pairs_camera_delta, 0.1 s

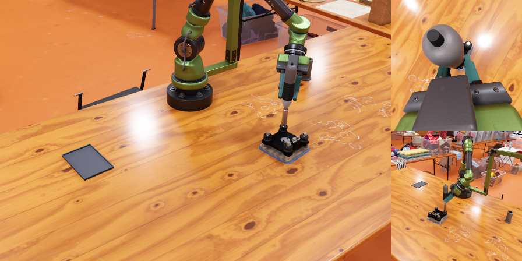R 283 -108 1391, -18 98 -11, -96 -15 22, 33. Camera 815, 1 -84 -54

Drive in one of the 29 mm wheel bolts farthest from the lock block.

position x=-1 y=+2 z=+2 rotation rx=+0.4 ry=+0.1 rz=+0.0 grip=-33
